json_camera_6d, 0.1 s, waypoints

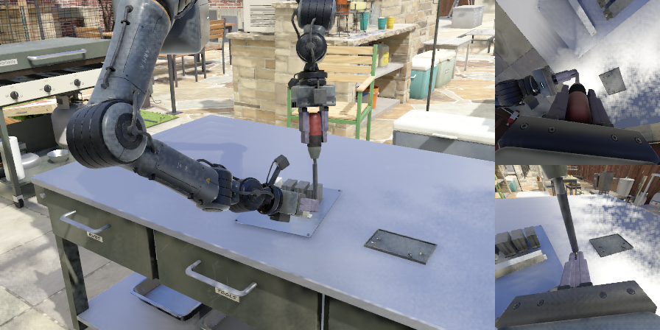R 155 97 1116, 78 16 60, 60 6 -80, 2. L 158 -65 1107, 4 99 12, 97 -7 22, 34. Base. Camera 601, -3 -93 -36
{"right": {"position": [0.155, 0.097, 1.116], "rotation": [0.161, -0.986, 0.047, 0.603, 0.061, -0.796], "gripper": 0.002}, "left": {"position": [0.158, -0.065, 1.107], "rotation": [-0.227, -0.106, 0.968, 0.973, -0.066, 0.221], "gripper": 0.034}, "base": [0.000, 0.000, 0.000]}

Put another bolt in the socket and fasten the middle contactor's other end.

{"right": {"position": [0.155, 0.097, 1.115], "rotation": [0.161, -0.986, 0.044, 0.602, 0.063, -0.796], "gripper": 0.010}, "left": {"position": [0.158, -0.066, 1.106], "rotation": [-0.242, -0.102, 0.965, 0.970, -0.066, 0.236], "gripper": 0.010}, "base": [0.000, 0.000, 0.001]}
